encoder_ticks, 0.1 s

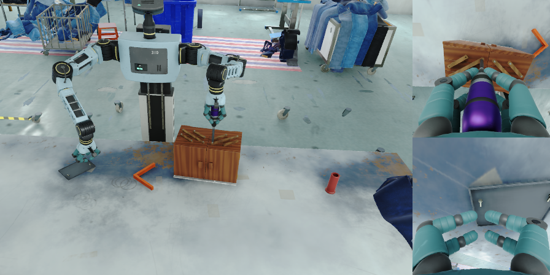R joints 81 39 -118 79 -91 71 -91, 465 -278 786, -18 -18 -97, 69 -72 0, 10, tips 19 -13 110, 19 13 110, -19 13 109, -19 -13 109. L joints 92 56 -76 81 -92 107 -64, 524 347 1089, -2 1 -100, 0 -100 -1, 8, tips 19 12 130, 19 -12 130, -19 -5 128, -19 5 128. Torso joints 729. Base. Camera 1777 289 1832, -83 2 -56, -1 100 5
2974,2487,707,2944,1009,2855,1009,10,19,-13,110,19,13,110,-19,13,109,-19,-13,109,3092,2681,1188,2975,1007,3261,1320,8,19,12,130,19,-12,130,-19,-5,128,-19,5,128,729,0,0,2048

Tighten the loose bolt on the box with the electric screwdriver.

2974,2487,707,2945,1008,2855,1009,10,19,-13,109,19,13,109,-19,13,109,-19,-13,109,3090,2680,1187,2976,1006,3259,1320,0,17,-12,116,31,26,99,-19,24,105,-19,-26,104,729,0,0,2048
